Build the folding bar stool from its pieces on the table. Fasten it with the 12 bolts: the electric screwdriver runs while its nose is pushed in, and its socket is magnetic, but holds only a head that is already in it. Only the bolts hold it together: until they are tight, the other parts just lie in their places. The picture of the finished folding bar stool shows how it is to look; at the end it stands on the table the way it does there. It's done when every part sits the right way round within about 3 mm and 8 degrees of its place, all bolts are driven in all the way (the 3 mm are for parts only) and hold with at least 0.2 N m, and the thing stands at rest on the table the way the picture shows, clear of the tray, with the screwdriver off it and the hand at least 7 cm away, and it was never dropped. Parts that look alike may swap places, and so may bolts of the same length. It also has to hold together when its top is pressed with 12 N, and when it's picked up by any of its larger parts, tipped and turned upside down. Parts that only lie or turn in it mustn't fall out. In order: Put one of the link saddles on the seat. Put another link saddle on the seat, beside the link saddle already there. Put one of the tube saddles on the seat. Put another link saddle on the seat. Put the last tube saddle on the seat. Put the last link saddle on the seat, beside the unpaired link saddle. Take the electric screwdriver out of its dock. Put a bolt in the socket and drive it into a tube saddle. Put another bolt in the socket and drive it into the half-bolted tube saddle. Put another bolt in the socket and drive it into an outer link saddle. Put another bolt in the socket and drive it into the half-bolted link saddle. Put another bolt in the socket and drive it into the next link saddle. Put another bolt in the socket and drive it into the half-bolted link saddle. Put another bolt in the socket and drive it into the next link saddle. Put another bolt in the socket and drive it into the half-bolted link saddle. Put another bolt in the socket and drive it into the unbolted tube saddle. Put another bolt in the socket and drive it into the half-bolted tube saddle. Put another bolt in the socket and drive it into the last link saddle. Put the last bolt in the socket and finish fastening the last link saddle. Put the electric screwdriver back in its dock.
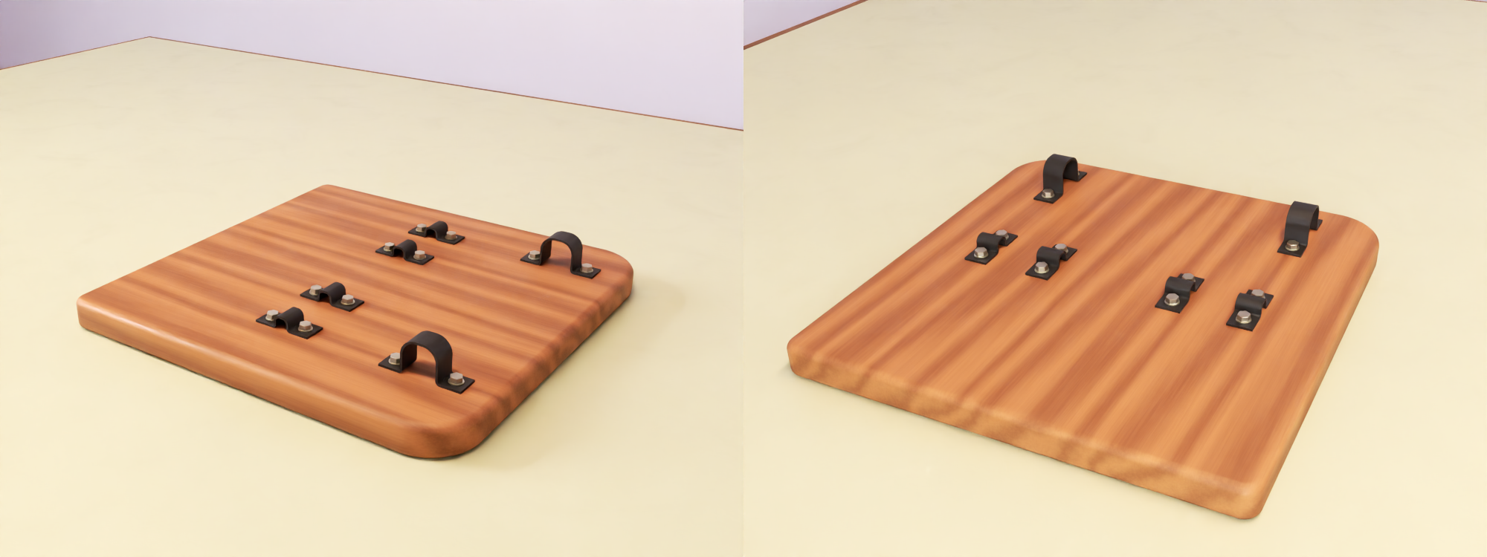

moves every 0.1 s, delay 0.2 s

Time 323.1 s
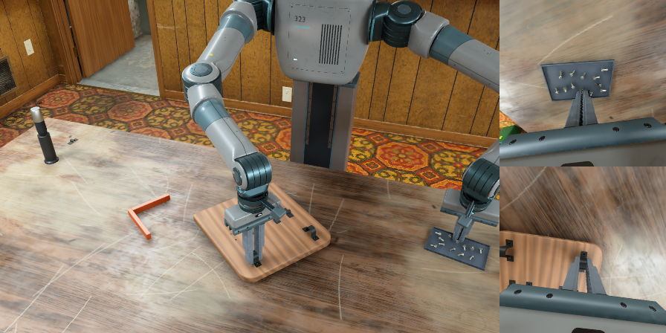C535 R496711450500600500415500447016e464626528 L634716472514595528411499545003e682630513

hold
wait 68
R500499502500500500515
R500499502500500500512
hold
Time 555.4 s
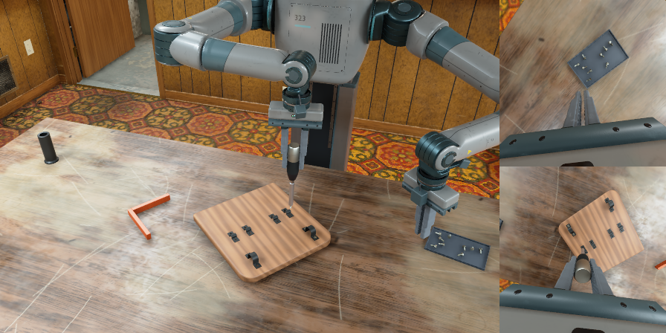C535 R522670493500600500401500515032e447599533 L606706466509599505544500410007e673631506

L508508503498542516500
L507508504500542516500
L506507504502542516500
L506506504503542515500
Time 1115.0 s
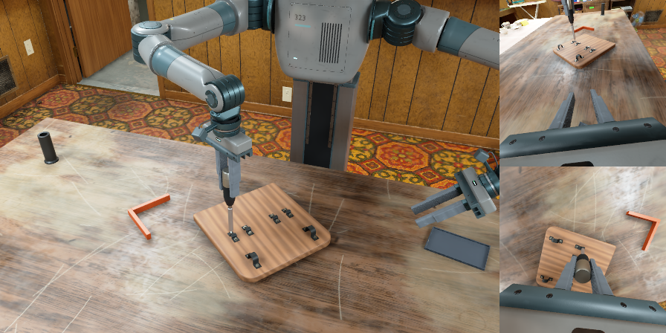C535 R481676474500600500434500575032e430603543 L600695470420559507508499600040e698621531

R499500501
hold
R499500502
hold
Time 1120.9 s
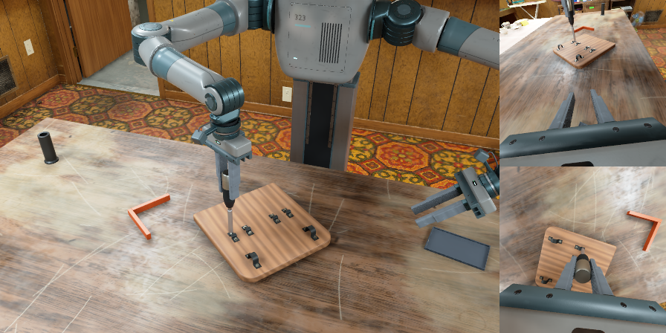C535 R481678474500600501434499575032e431604543 L600695470420559507508499600040e698621531

hold
R500500501
hold
R499499501
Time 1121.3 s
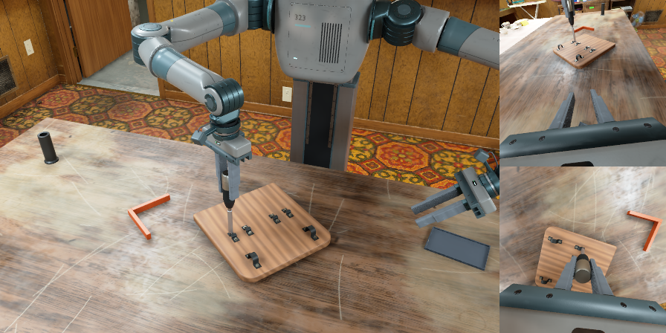C535 R481678474500600500434500575032e430604543 L600695470420559507508499600040e698621531

R499499501
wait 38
R500501502
R500502502
R500504502
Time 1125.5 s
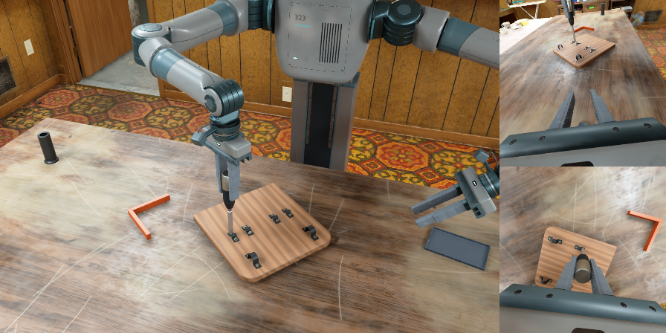C535 R481678474500600501434500575032e430604543 L600695470420559507508499600040e698621531

R499506502
R499506501
R499506501
hold
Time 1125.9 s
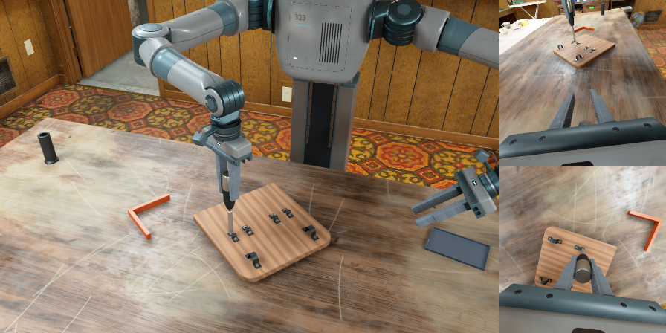C535 R481679474500600500434500575032e430605543 L600695470420559507508499600040e698621531

hold
R500505501
hold
R500505502
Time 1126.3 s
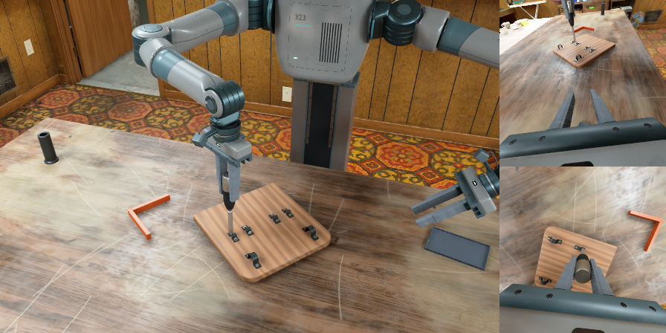C535 R481679474500600500434499575032e431605543 L600695470420559507508499600040e698621531

R499505502
R499505502
hold
hold
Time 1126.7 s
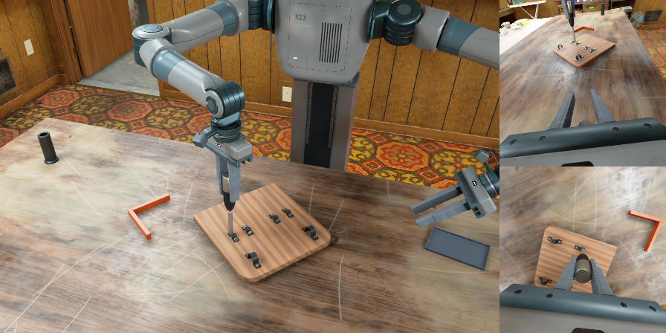C535 R481679474499600500434499575032e431605543 L600695470420559507508499600040e698621531

R500505501
hold
hold
hold
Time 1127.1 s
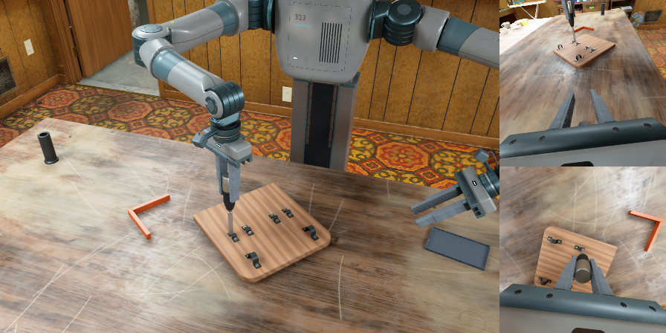C535 R481680474500600500434500575032e431605543 L600695470420559507508499600040e698621531

hold
hold
hold
hold
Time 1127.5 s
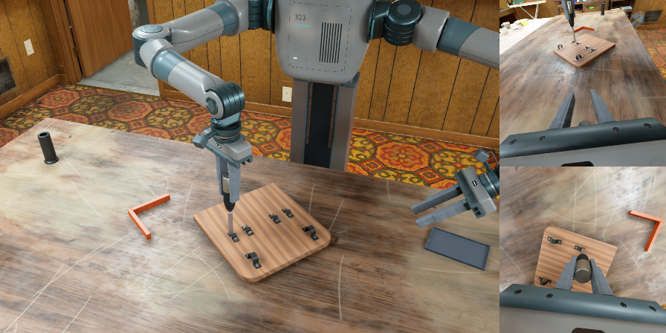C535 R481680474499600501434499575032e431605543 L600695470420559507508499600040e698621531

hold
hold
hold
hold
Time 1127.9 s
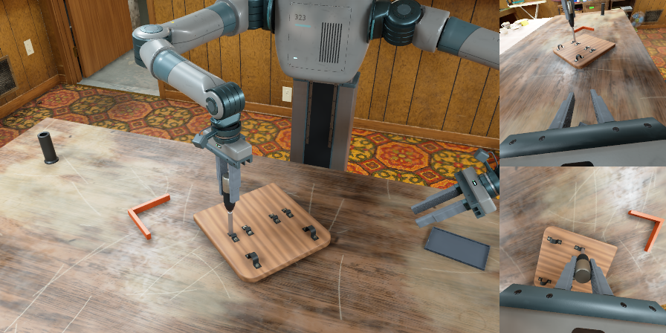C535 R481680474499600500434499575032e431605543 L600695470420559507508499600040e698621531

hold
hold
hold
hold
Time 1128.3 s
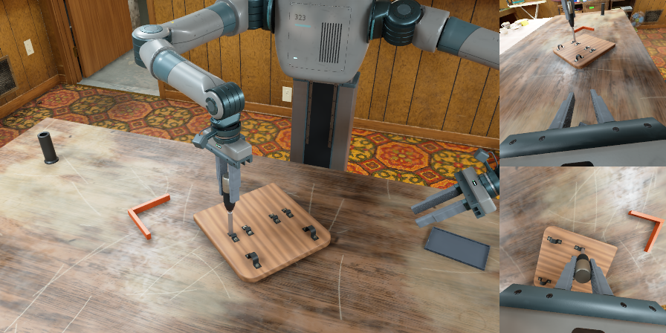C535 R481680474500600500434499575032e431605543 L600695470420559507508499600040e698621531

hold
hold
hold
hold
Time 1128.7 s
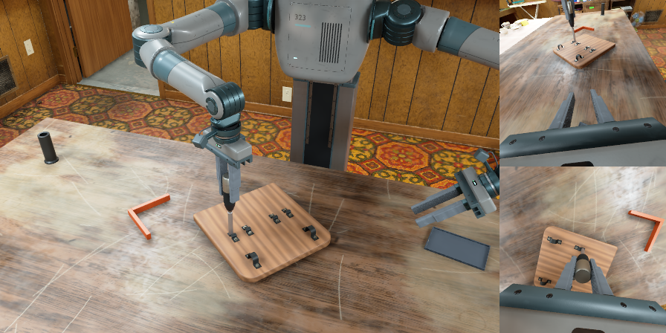C535 R481680474499600500434499575032e431605543 L600695470420559507508499600040e698621531

hold
hold
hold
hold
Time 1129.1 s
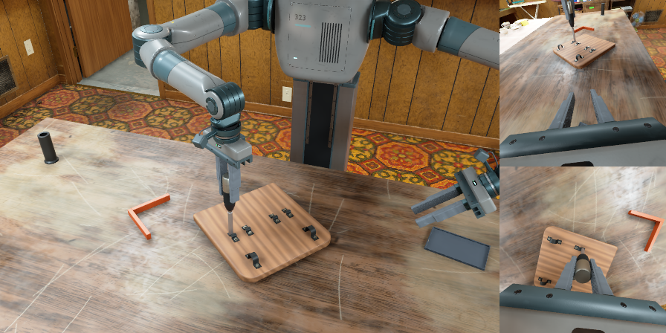C535 R481680474499600500434499575032e431605543 L600695470420559507508499600040e698621531

hold
hold
hold
hold
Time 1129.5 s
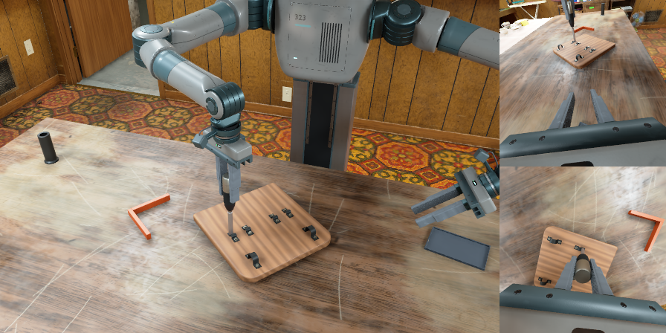C535 R481680474499600500434499575032e431605543 L600695470420559507508499600040e698621531

R500500502
R500497501
R500490502
R499483502
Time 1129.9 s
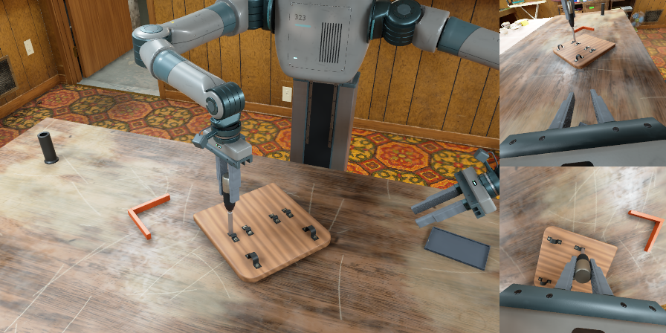C535 R481680474499600500434499575032e431605543 L600695470420559507508499600040e698621531

R499474502
R499466502
R500469502
R500475502
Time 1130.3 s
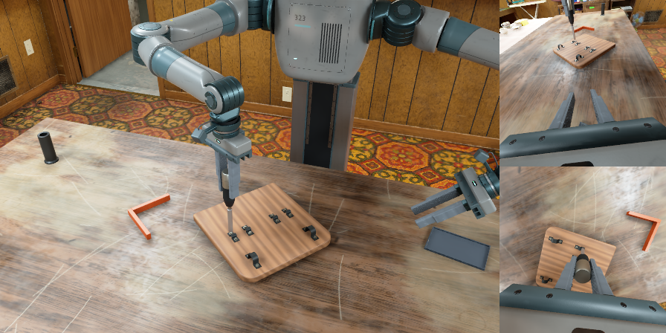C535 R481675474500600500434500575032e430604543 L600695469420559507508499600040e698621531

R499483501
hold
hold
hold
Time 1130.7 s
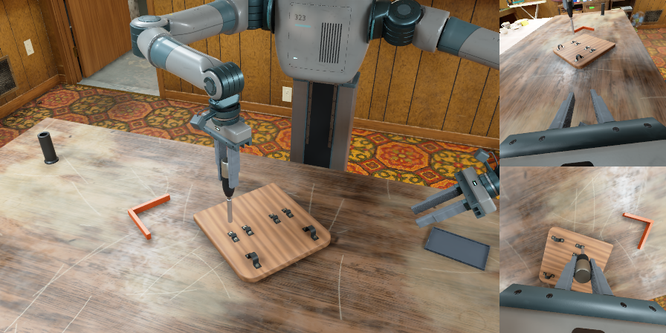C535 R481668474500600500434500575032e430599543 L600695470420559507508499600040e698621531

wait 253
R499496502
R496485504
R490473509
R475467517
